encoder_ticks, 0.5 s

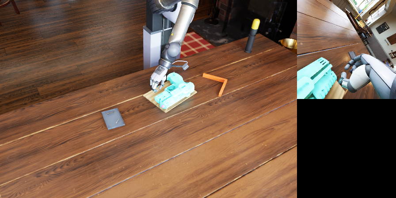R joints 127 -9 -36 106 -8 -8 69, 465 -404 85, 0 -4 -100, 29 -96 3, 3, tips 15 28 91, 15 51 92, 5 37 62, -8 34 55. Torso joints 699. Base. Camera 1262 -931 884, -64 38 -67, 51 86 1
3496,1947,1640,3259,1961,1951,2832,3,15,28,91,15,51,92,5,37,62,-8,34,55,699,0,0,2048

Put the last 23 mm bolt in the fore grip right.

3427,1918,1602,3150,2045,1718,3001,3,15,28,91,15,51,92,5,37,62,-8,34,56,699,0,0,2048
